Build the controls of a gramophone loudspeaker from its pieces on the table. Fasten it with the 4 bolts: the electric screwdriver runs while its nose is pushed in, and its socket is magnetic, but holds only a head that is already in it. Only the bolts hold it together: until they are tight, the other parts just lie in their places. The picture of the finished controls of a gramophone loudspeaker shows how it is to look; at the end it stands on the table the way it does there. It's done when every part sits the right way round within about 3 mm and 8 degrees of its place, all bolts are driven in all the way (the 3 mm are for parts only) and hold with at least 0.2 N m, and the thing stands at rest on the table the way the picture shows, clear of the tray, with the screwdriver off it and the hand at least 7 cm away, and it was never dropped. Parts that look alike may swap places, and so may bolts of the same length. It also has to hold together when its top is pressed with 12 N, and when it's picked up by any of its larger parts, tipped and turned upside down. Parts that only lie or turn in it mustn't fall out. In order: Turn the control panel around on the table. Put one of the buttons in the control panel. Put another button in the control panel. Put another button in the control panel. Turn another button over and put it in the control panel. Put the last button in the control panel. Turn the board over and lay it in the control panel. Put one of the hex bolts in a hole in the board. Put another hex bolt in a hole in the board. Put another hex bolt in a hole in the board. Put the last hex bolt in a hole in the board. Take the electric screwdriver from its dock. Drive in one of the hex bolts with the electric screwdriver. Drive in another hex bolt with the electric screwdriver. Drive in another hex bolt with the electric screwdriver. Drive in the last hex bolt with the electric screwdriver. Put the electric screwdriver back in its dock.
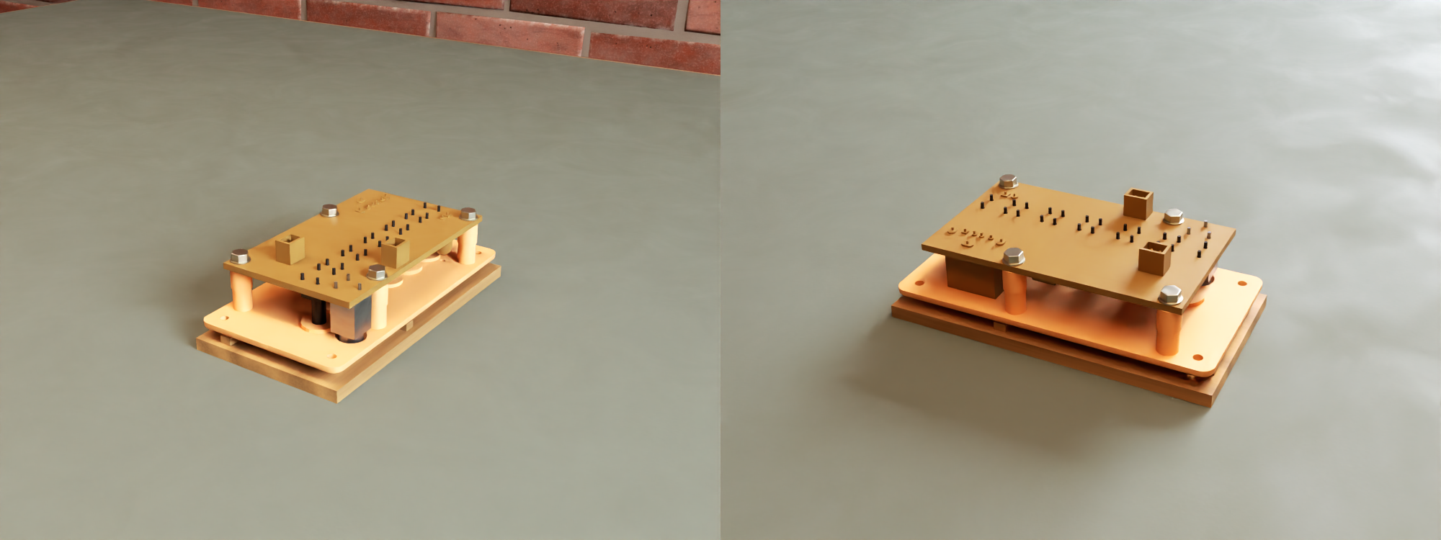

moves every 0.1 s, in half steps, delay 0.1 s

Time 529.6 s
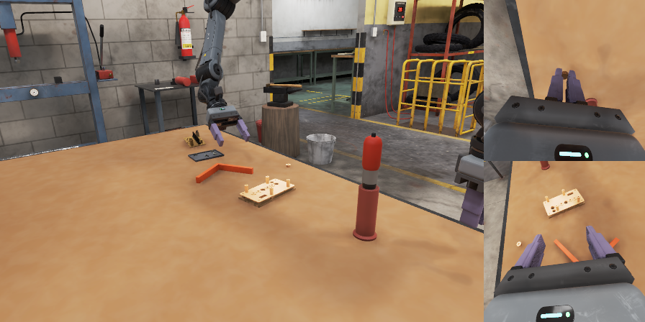C520 R492573505537557427411499454080e481467594 L599582391494599509408498460012e641448376

L404460496521536519500
L401462497522536522500
L402462500519536525500
L408462504517534525500
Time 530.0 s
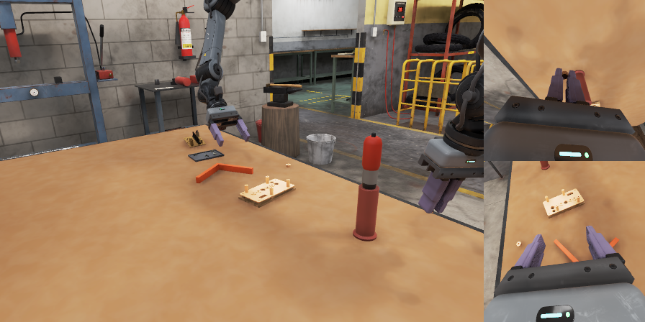C520 R492573505537557427411499454080e481467594 L577573390482595527402486486012e636449374

L411462508516534527500
R500498500501500498500 L410458517516536530500
L412456524516536534500
R501496498 L412454531516536537500
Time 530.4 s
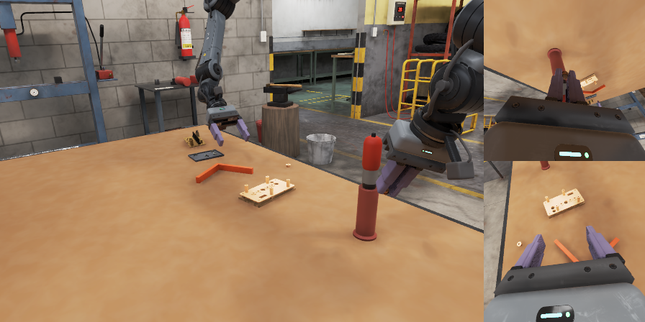C520 R492573505538557427411500454080e481466594 L557564393471585544407463510012e630452373

R502496497499502497500 L416450540514538540500
R499496497 L421448551513536545500
R505494496498502496484 L427448560514534548500e478508497
R507488493498502492500 L434448567511530548500
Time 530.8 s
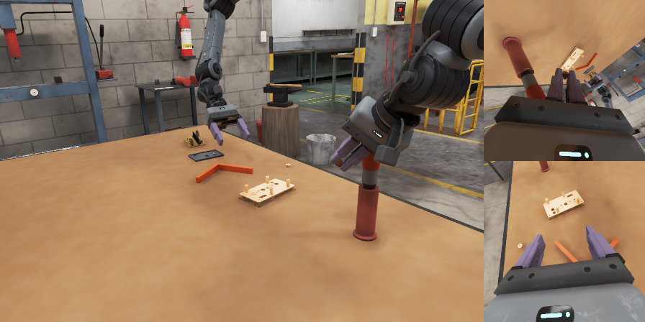C520 R492572504538556426411501455080e481467595 L540553404460567562431433528012e624454372

R511474483498506484500 L439446570511528548500
R518452469497512472500 L450450572510524547500
R528434458498514460500 L456454577507520548500
R533420450497516450500 L465454582507518548500
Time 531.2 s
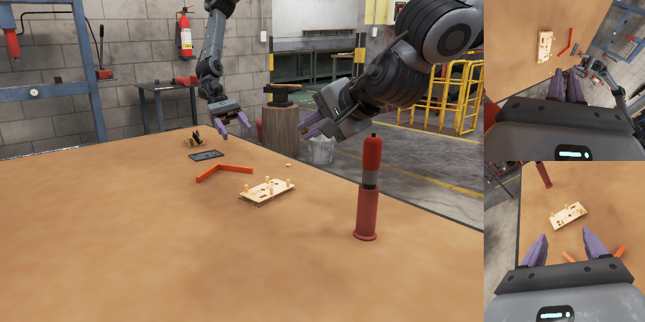C520 R496562498543546422410520462064e482466596 L528541420452547575466412533012e621458373

R534414446498516446500 L470454588508516546500
R535412447498514446500 L476454590506512545500
R534412446498510446500 L482456592505510547500
R534414448498508446500e503506495 L484458593506508545500
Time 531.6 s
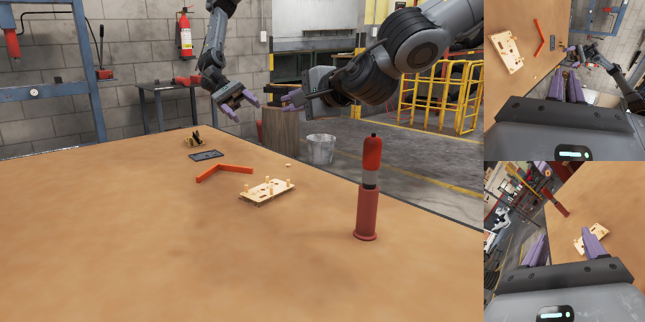C520 R504542486549526417422556471064e483467598 L522531441448525582503405531012e620464376

R531414449499506447500 L484458593505506544500
R532418452499504447500 L484456593503506545500
R529428457500502452500 L487462580504504541500
R522446467500500464500 L492472559505500529500
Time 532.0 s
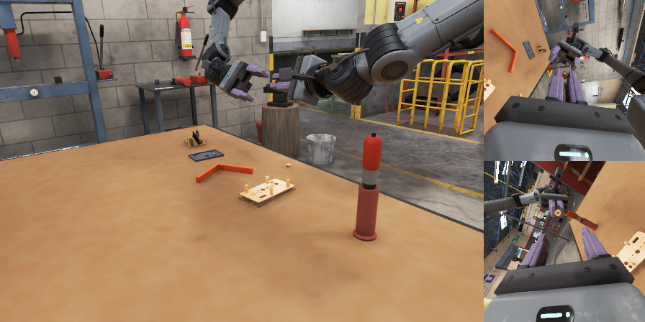C520 R511524475553506415449582473064e484470596 L519522460447505584535410527012e617471380

R512466479500500478500 L495484537502500518500
R506486492
L499498502
R500500500498500499500
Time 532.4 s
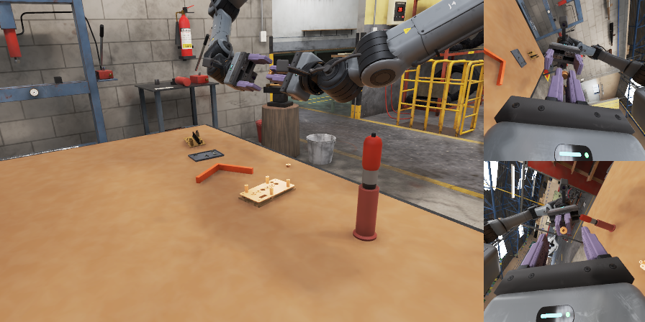C520 R513520472553501415457586473064e485471595 L518520465446499584543413526012e616474382

hold
L500500500
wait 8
R500500500500500500497
hold
hold
hold
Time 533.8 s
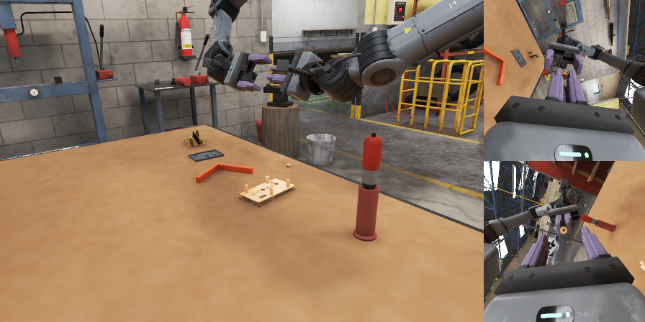C520 R513520472553500415457586473061e485471595 L518520465446500584542413526012e616474381

R500500500500500500497
hold
R500500500500500500497
hold
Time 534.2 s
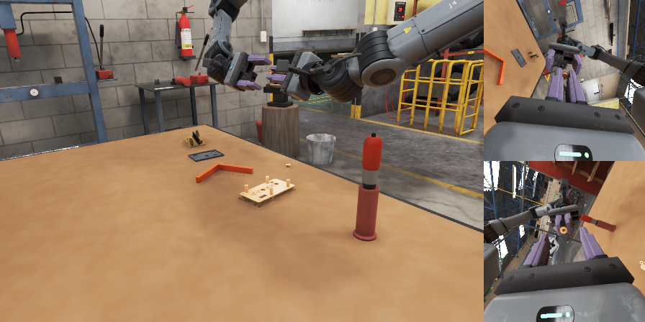C520 R513520472553500415457586473055e485471595 L518520465446500584542413526012e616474381

R500500500500500500497
hold
R500500500500500500497
hold
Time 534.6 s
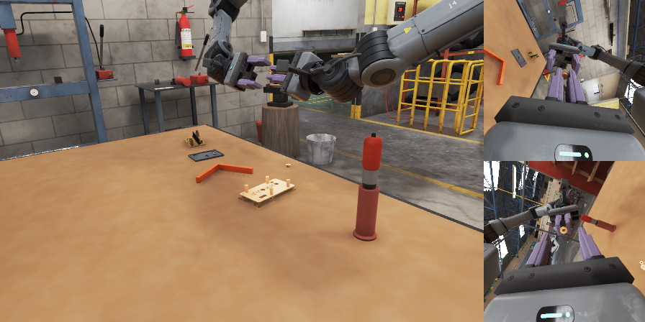C520 R513520472553500415457586473049e485471595 L518520465446500584542413526012e616474381

R500500500500500500497
hold
R500500500500500500497
hold
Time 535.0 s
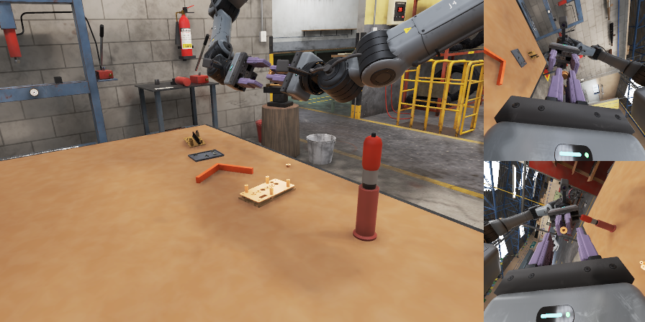C520 R513520472553500415457586473043e485471595 L518520465446500584542413526012e616474381

R500500500500500500497
hold
R500500500500500500497
hold
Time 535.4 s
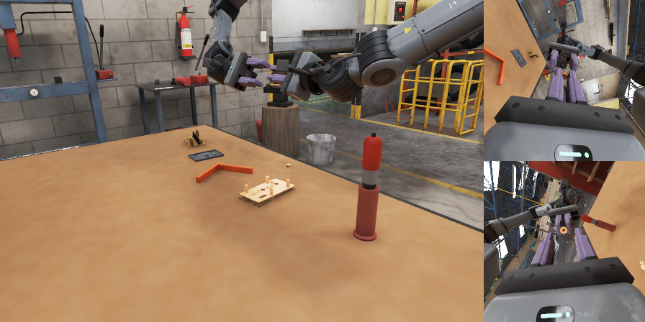C520 R513520472553500415457586473037e485471595 L518520465446500584542413526012e616474381

R500500500500500500497
hold
R500500500500500500497
hold
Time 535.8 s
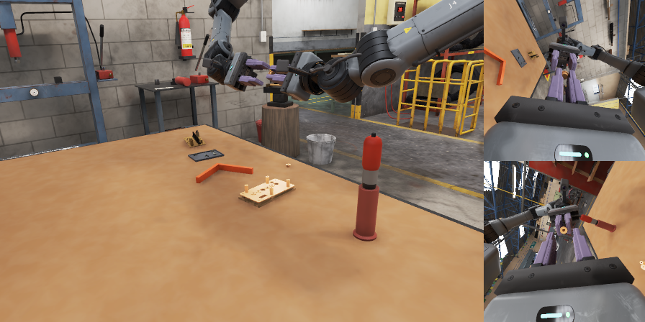C520 R513520472553500415457586473031e485471595 L518520465446500584542413526012e616474381

R500500500500500500497
hold
R500500500500500500497
hold
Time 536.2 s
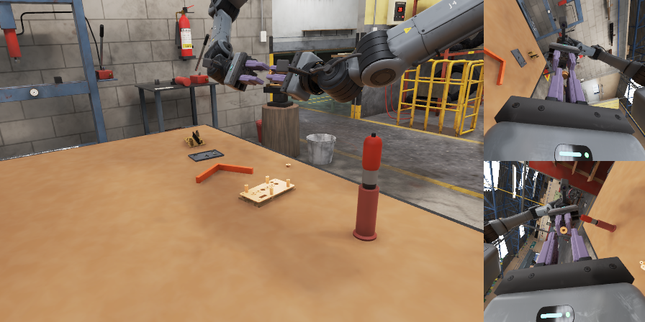C520 R513520472553500415457586473025e485471595 L518520465446500584542413526012e616474381

R501500498500500500497
R504500493
R511500488
R515498481
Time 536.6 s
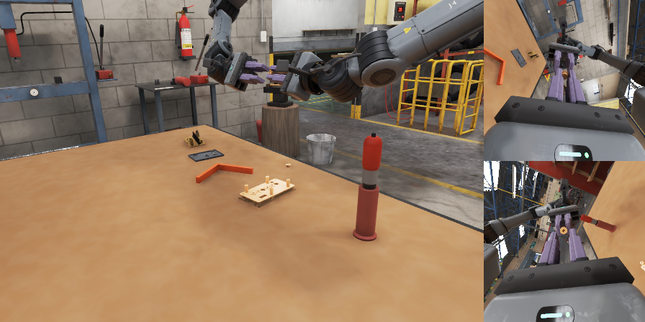C520 R513520471553500415457586473022e485472594 L518520465446500584542413526012e616474381

R516498479
R513500480
R510500485
R507500490
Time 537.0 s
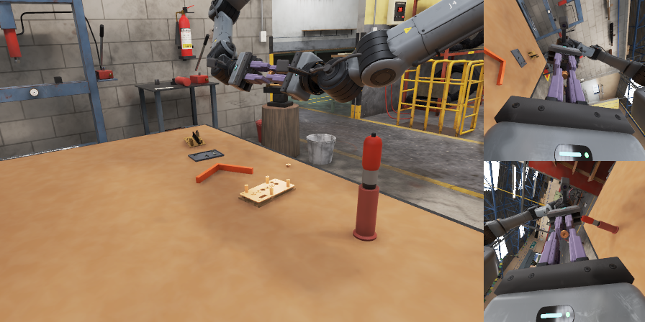C520 R516520467553500415457586473022e485474591 L518520465446500584542413526012e616474381

R506500492
hold
R502500497
R500500500500500500497
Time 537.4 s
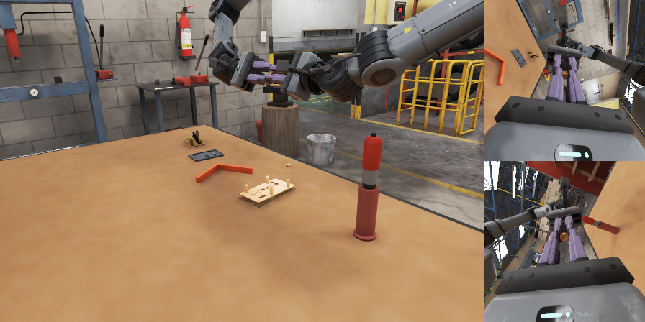C520 R517520465553500415457586473022e485475591 L518520465446500584542413526012e616474381

R500500500
hold
hold
R500500500500500500497
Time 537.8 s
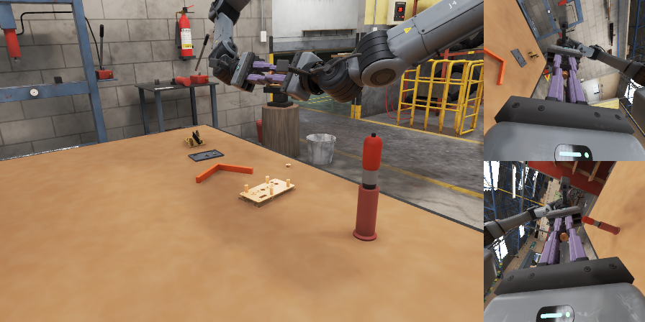C520 R518520465553500415457586473019e485475590 L518520465446500584542413526012e616474381

hold
R500500500500500500497
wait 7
L500500500500500500508
hold
hold
hold
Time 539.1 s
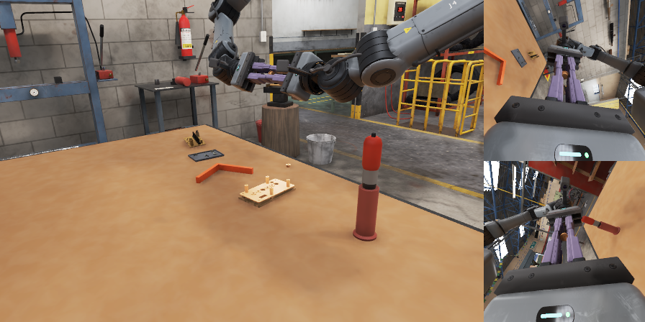C520 R518520465553499415457586473016e485475590 L518520465446500584542413526012e616474381

hold
hold
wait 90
L504500493
L511500483
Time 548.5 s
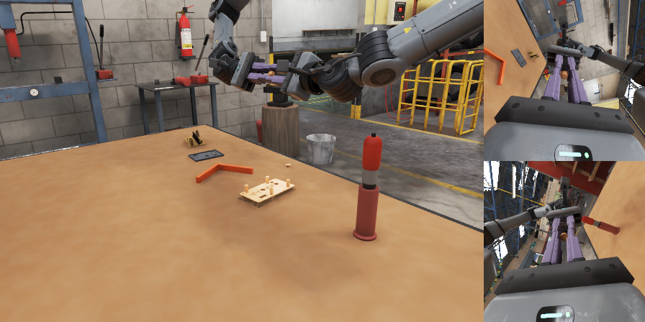C520 R518520465553500415457586473016e485475590 L518520465446500584542413526020e616473381

L522500467
L533502454499500502540
R500500500502500501500 L541510456494498501540
R500502500 L544522469489496502540
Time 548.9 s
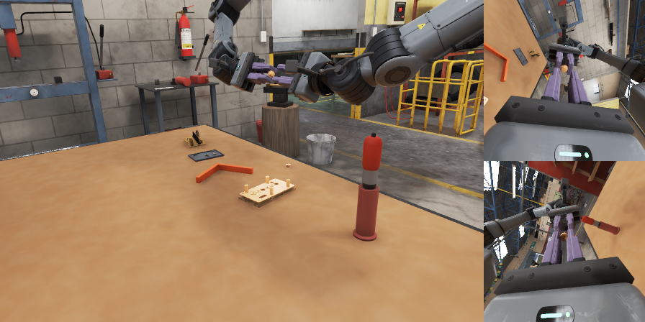C520 R518520465553500415457586473016e485475591 L524520457446500584543414528020e622468379

R500508500504500501500 L543538500478494504540
R498516499509500504500 L543554529468492508540
R498532496521500509500 L543564543463490509540
R496550495533502512500 L542568542460488510530
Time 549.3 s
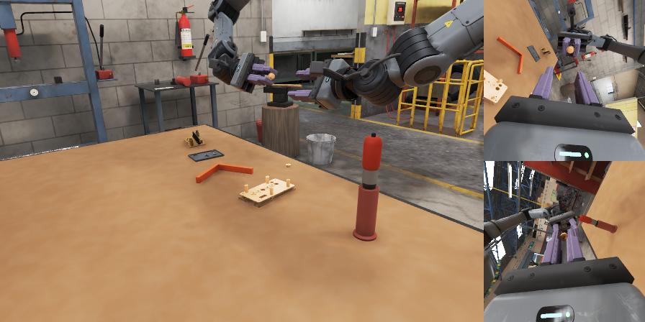C520 R517523465553506416455587478016e484474590 L534530459441514580544423546057e628467379

R496570492545502515500 L545574530456488509500e517510511
R496590492556504520500 L549580516451490508500
R491596492559506523500 L548582496448490509500
R490596493561506524500 L549582477450490510500
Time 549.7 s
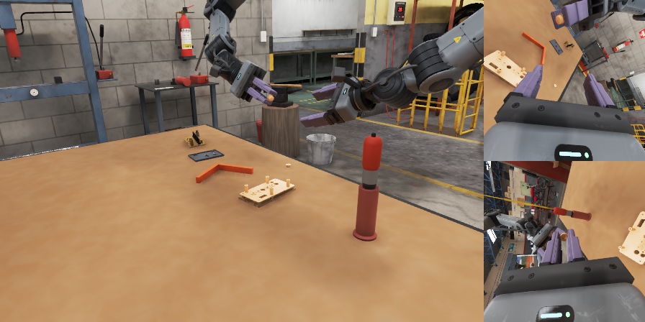C520 R516539463548543423444582511016e480473582 L544547464433535566544447573080e632469382

R490594493561508524500 L544578459453492510500
R489590495558510524500 L536572445455492506500
R488590497557510526500e491510394 L533566436458492506500
R487590498558512529500 L533562433461494505500
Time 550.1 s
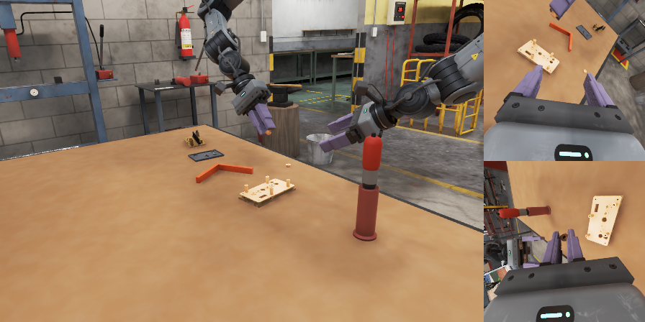C520 R514561462532580449433557547016e477476562 L553564454427551545541480589080e637471385

R487586498557512530500 L524546446469496503500
R488582499555512529500 L514528464480496501500
R488576499547512527500 L507514483490498501500
R491566499538510523500
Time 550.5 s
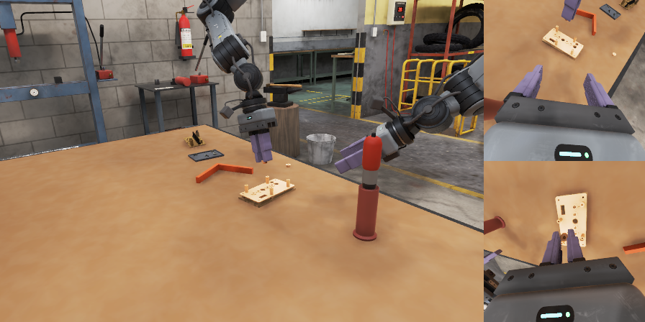C520 R511580462509598485430517570016e484480534 L558573444424557532539499592080e638472387

R496546502524506514500
R499526502510502507500
R499514504
R502504501502500501500
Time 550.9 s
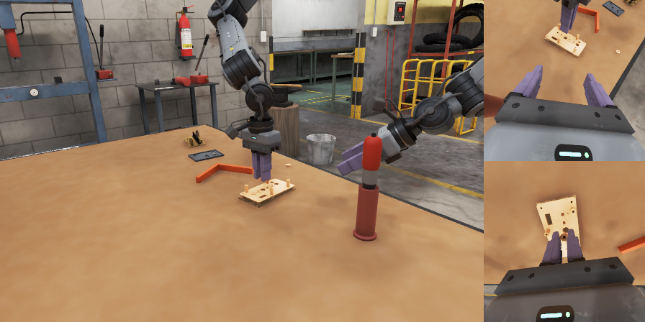C520 R510589462500600500432500574016e491482525 L558573444424557532539500592080e638472387

hold
hold
hold
hold
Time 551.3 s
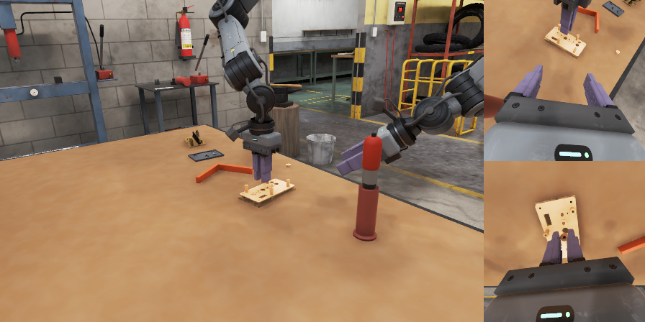C520 R510589462499600500432500574016e491482524 L558573444424557532539500592080e638472387

hold
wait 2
R500504500
R501508503
R502514504
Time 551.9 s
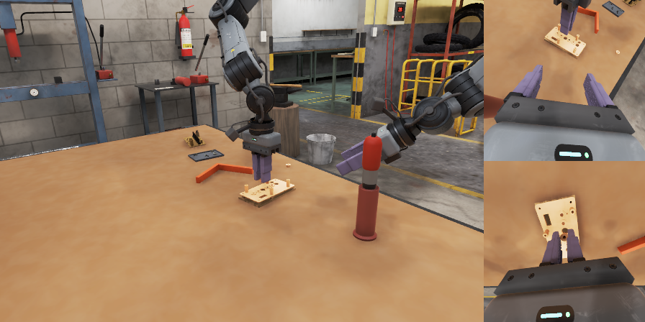C520 R510589462500600500432500574016e492483524 L558573444424557532539500592080e638472387

R501522503
R500522500
R500518500
R502514501
